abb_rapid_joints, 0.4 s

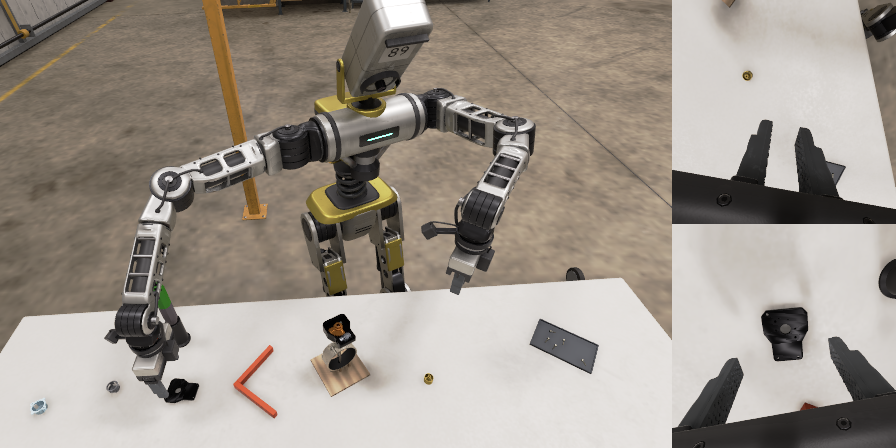R joints 93 87 -124 63 -74 63 85, 297 -659 93, 0 0 -100, -92 40 0, 82. L joints 100 1 -96 61 -77 91 -88, 501 -29 283, -4 -1 -100, -54 84 1, 23. Torso joints 446. Base. Camera 896 -496 944, -69 32 -65, 44 90 -3
T_ROB_R: MoveAbsJ [93.2,87.4,-124.4,62.6,-74.1,62.8,85.0], vmax, fine, tool0;
T_ROB_R: g_MoveTo 81.6;
T_ROB_L: MoveAbsJ [99.8,1.3,-96.1,61.0,-76.8,90.6,-88.1], vmax, fine, tool0;
T_ROB_L: g_MoveTo 23.2;
Set_torso [445.8];
Set_base [0.0,0.0,0.0];

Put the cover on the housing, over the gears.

T_ROB_R: MoveAbsJ [86.9,84.0,-127.0,57.7,-66.2,56.7,87.5], vmax, fine, tool0;
